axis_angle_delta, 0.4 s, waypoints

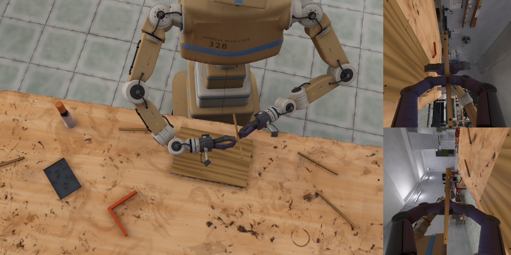R 464 -10 135, -4 100 0, -3 0 -100, 20, tips 0 -19 130, 0 18 130. L 438 -1 135, 50 -87 0, 0 0 100, 3, tips 0 11 130, 0 -9 130. Base. Camera 1025 -253 1742, -36 4 -93, 6 100 2

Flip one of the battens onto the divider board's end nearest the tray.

right position: -0.1 1.9 -0.1; rotation: 0.02 -0.08 1.00 1.6; gripper: 2.0; index: 0.0 0.0 0.0
left position: 0.0 0.0 0.0; gripper: 0.0; thumb: 0.0 -0.4 -0.2; index: 0.0 0.6 -0.3
base: 0.0 0.0 0.0
